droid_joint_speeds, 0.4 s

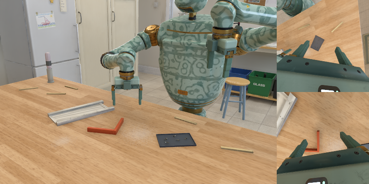R joints 74 27 -64 101 117 -134 74, 500 -120 861, -1 0 -100, -64 77 0, 110. L joints 133 53 -103 103 161 -125 58, 457 268 1070, -12 -4 -99, 58 81 -11, 87. Torso joints 247. Base. Camera 1325 535 1286, -77 -55 -33, -58 81 1

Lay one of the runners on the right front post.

[0.00, 0.00, 0.00, 0.00, 0.00, 0.00, 0.00, 0.00, -0.63, -0.03, 0.39, 0.41, -0.11, 0.18, -1.15, 0.36, 0.000, 0.000, 0.000, 0.000]
